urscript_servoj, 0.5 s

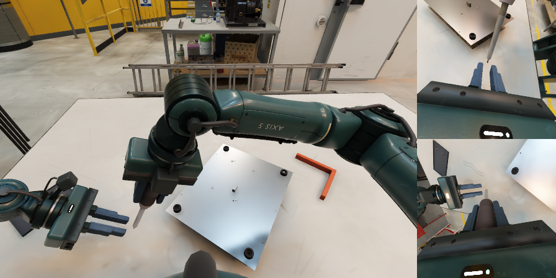R joints 81 12 -74 114 -97 82 89, 322 100 205, -1 42 -91, 18 -89 -41, 30. L joints 60 82 -89 122 -50 41 -82, 324 187 88, 3 -81 -58, -100 -3 0, 17. Torso joints 341. Base. Camera 114 -3 518, 76 -3 -65, -3 -100 0
servoj([1.4053, 0.2082, -1.2970, 1.9832, -1.6950, 1.4246, 1.5600]) # right
rq_move(185) # right
servoj([1.0519, 1.4309, -1.5530, 2.1285, -0.8647, 0.7194, -1.4330]) # left
rq_move(216) # left
set_torso([0.341])
set_base([0.000, 0.000, 0.0000])

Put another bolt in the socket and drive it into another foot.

servoj([1.4586, 0.2898, -1.2632, 1.8457, -1.5880, 1.5219, 1.3549]) # right
rq_move(252) # right
servoj([1.0515, 1.6807, -1.4757, 2.2266, -1.2361, 0.6901, -0.8700]) # left
rq_move(227) # left
